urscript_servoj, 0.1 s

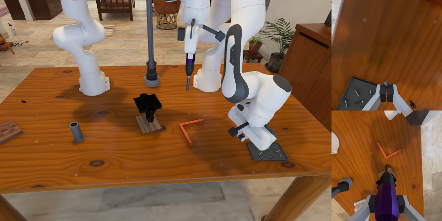R joints 31 15 25 93 -6 74 -17, 438 149 387, 0 0 -100, 96 -26 0, 32. L joints 14 25 -15 128 30 37 88, 577 367 74, -8 -19 -98, -90 -40 16, 2. Camera 1118 3 669, -78 6 -63, 7 100 1
servoj([0.5495, 0.2546, 0.4347, 1.6198, -0.1103, 1.2903, -0.2997]) # right
rq_move(152) # right
servoj([0.2357, 0.4293, -0.2697, 2.2344, 0.5202, 0.6501, 1.5401]) # left
rq_move(250) # left

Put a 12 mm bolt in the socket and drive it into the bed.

servoj([0.5499, 0.2546, 0.4348, 1.6170, -0.1106, 1.2934, -0.2995]) # right
rq_move(179) # right
servoj([0.1680, 0.3873, -0.2197, 2.2260, 0.5776, 0.7947, 1.4068]) # left
rq_move(252) # left
